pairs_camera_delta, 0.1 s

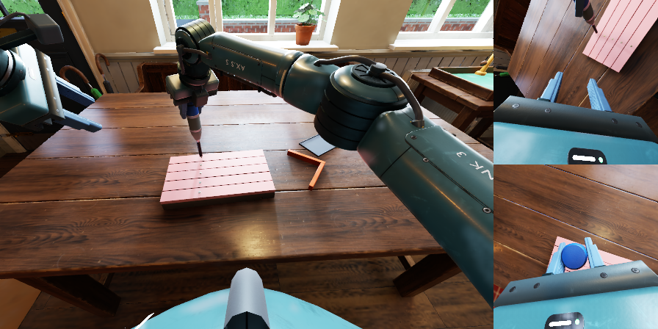R -155 -148 545, -31 38 88, 79 -41 45, 34. L -298 -97 369, 11 15 98, 38 91 -18, 48. Base. Head 0 42. Camera 452, 0 -74 -67

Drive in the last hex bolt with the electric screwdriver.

R: position x=-1 y=+5 z=+3 rotation rx=-0.5 ry=+0.0 rz=+0.0 grip=-14 | L: position x=+0 y=+0 z=+1 | head pan=+0.0 tilt=+0.2
